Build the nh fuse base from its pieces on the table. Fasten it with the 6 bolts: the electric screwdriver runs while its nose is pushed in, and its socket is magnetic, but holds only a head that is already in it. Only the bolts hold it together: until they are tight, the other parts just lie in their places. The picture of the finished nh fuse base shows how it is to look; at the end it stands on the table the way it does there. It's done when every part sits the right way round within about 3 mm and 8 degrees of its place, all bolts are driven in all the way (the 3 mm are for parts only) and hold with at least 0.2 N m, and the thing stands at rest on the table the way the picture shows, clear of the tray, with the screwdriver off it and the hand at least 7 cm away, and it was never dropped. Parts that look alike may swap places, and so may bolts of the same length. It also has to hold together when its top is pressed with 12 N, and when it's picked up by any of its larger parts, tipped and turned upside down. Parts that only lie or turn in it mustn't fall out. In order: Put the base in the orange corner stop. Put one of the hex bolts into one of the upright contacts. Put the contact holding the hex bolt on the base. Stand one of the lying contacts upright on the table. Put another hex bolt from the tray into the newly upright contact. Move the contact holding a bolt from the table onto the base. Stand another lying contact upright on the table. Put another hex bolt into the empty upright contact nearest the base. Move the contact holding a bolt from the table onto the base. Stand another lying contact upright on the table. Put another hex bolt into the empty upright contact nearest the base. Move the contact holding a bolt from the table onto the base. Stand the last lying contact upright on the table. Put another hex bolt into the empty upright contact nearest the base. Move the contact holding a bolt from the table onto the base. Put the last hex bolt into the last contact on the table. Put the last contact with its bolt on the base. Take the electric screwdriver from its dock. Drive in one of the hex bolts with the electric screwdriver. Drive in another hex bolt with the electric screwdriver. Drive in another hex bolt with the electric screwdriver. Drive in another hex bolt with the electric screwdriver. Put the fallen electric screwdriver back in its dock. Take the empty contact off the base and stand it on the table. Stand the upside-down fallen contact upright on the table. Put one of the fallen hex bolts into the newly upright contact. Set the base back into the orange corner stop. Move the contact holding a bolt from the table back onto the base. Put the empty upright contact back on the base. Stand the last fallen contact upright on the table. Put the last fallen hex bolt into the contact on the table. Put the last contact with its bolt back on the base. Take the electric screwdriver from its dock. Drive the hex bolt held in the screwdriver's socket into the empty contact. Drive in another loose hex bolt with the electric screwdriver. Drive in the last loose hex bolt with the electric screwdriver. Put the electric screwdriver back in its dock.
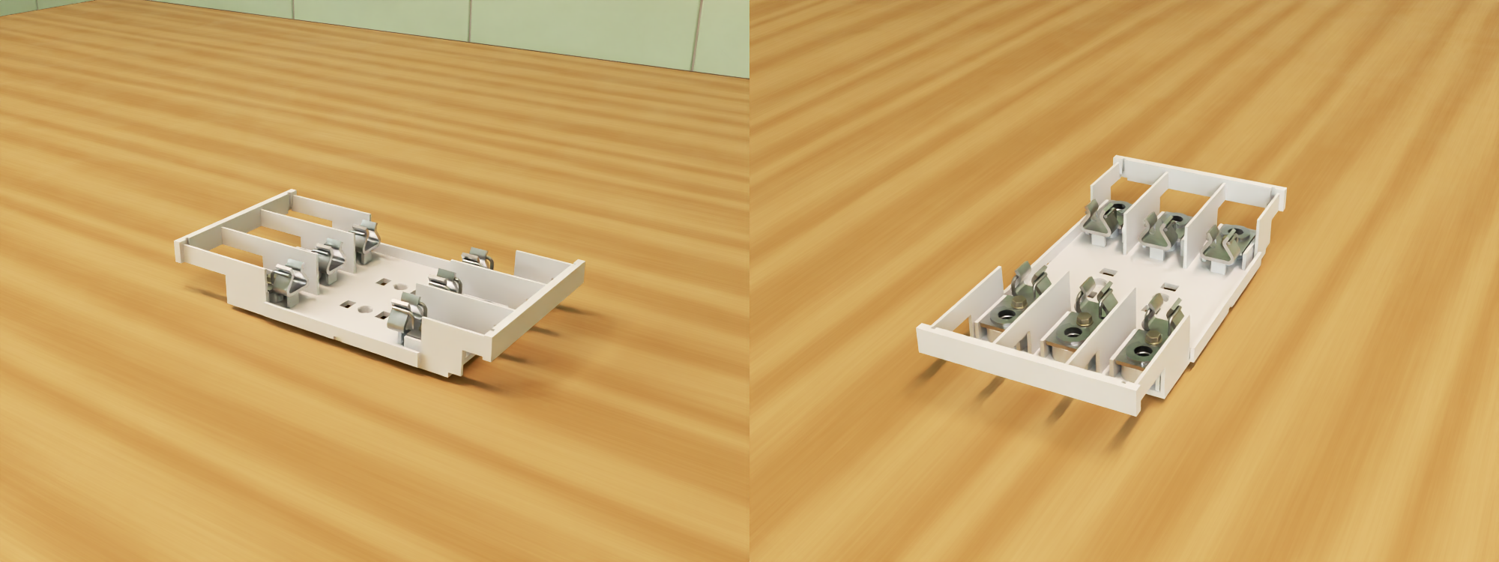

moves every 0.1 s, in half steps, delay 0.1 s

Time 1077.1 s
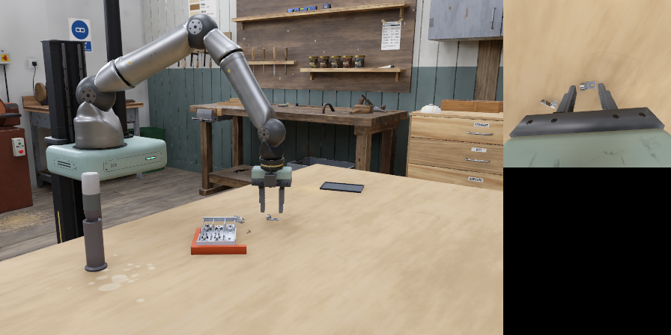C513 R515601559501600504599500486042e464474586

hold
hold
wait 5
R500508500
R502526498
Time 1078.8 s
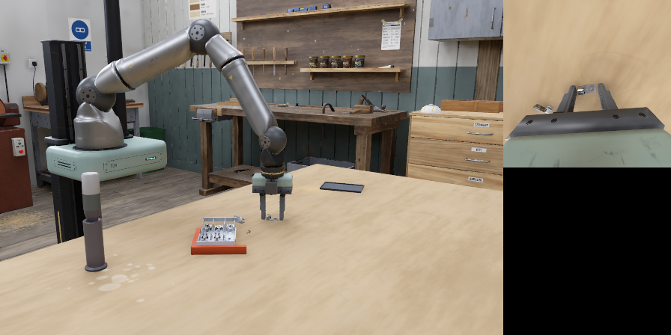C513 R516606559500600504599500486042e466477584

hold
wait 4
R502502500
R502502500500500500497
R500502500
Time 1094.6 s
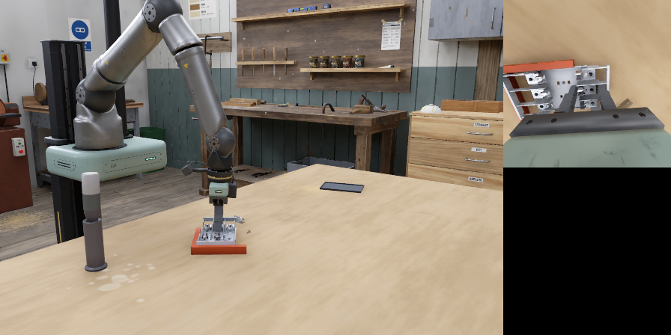C513 R478604534496600502497498600039e444465550

hold
hold
hold
hold
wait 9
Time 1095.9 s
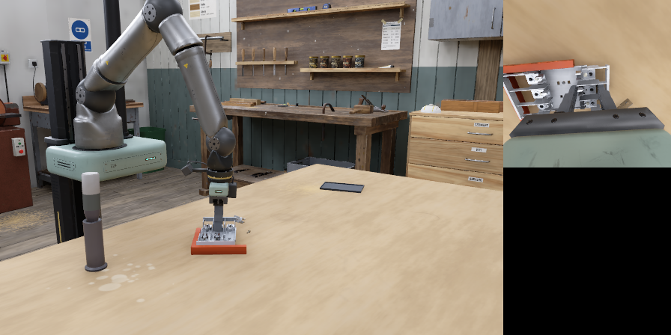C513 R478604534496600502497498600039e444465550

hold
hold
hold
hold
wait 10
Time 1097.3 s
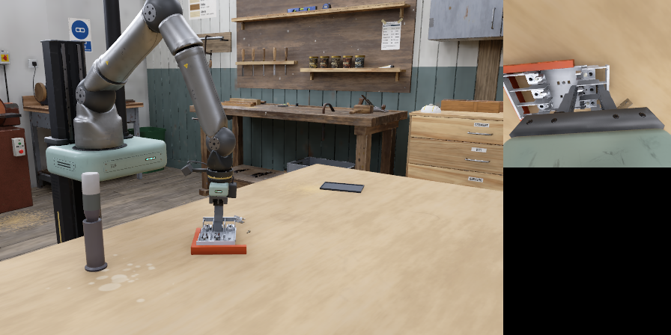C513 R478604534496600502497498600039e444465550

hold
hold
hold
hold
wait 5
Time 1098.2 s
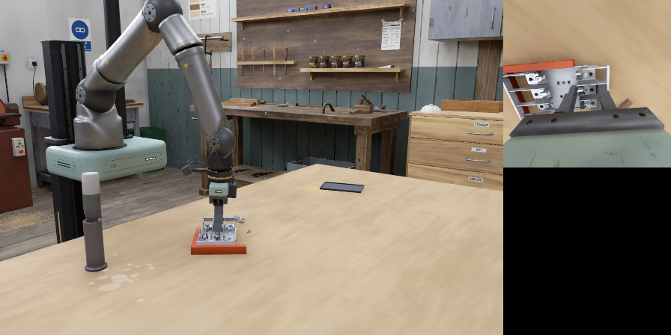C513 R478604534496600502497498600039e444465550

hold
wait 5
R500494500
R502474500
R506454506500498502506
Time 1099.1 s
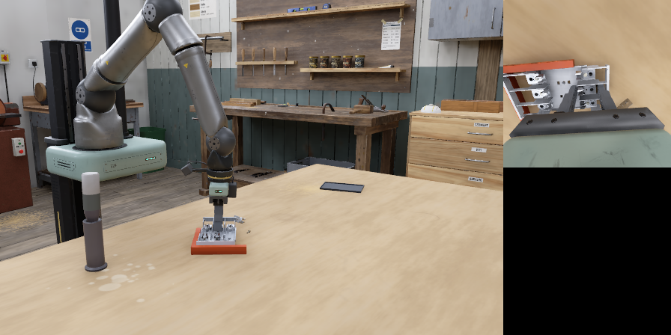C513 R478603534496600502497498600039e444464551

R511450518499486514500
R519460529495472526500
R526478537492462536500
R528494543490456545500
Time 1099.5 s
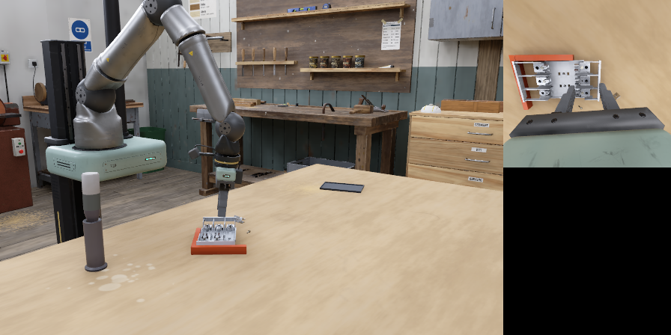C513 R481594538486599500486498599045e444460558

R530502545484454545500
R528502545480454543500
R530502547476454541500
R530506543476456535500
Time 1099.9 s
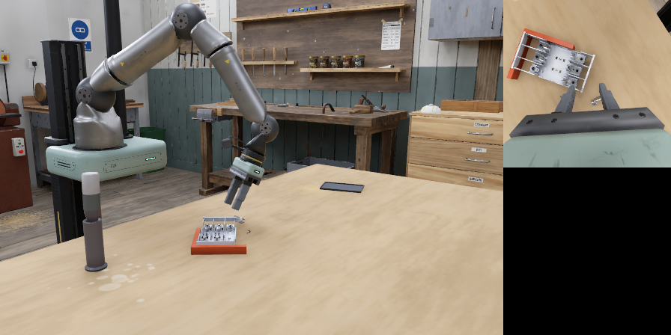C513 R488593549455586475450499586045e462473579

R524512535479464527500
R515518523483476519500
R509522512490488508500
R502522504
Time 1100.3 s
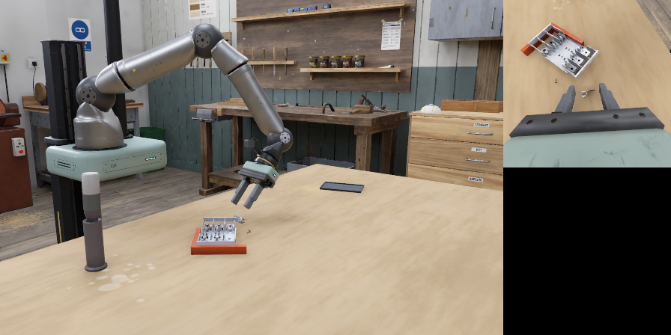C513 R492595555449572453432499573045e468481589

R498516498500500500500
R498510500
R500504500
R500502500
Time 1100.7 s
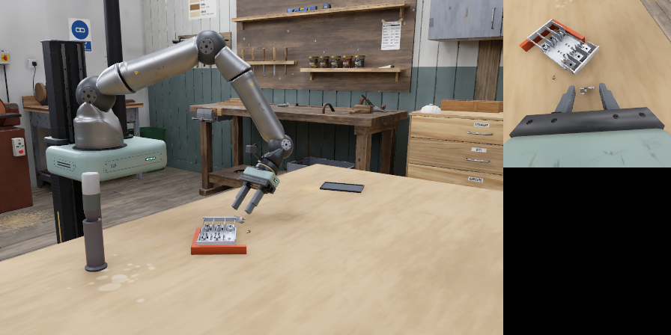C513 R493599556449571451430499572045e469484590

R500502500
hold
hold
hold
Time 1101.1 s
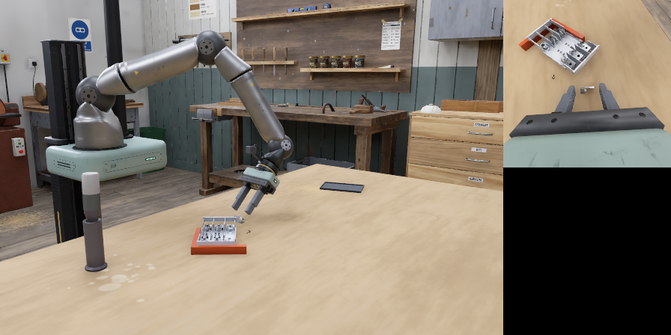C513 R493599556449571451430500572045e469485590

hold
hold
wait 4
R500504500
R500516498
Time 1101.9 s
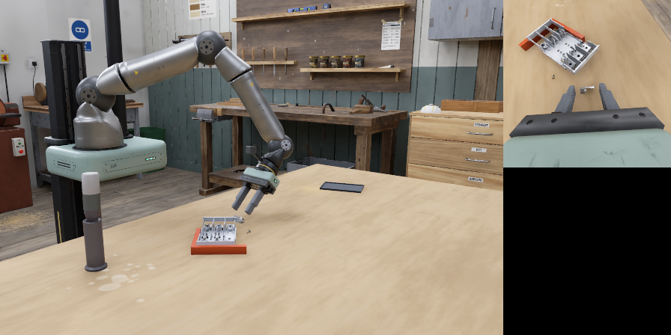C513 R493599556449571451430500572045e470485590

R498526496
R496522498
R498512500
R500506500
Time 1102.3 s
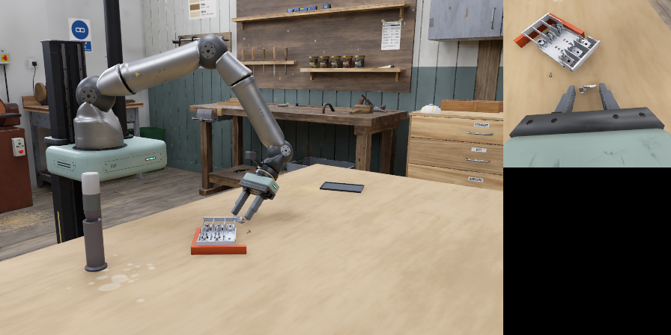C513 R492604555449571451430499572045e471488590

R500504500
R500504500
R500504500
hold
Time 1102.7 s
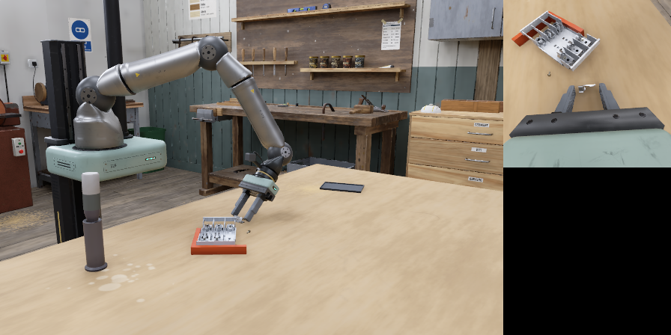C513 R492605555449571451430499572045e471489590

R500502500
hold
hold
hold
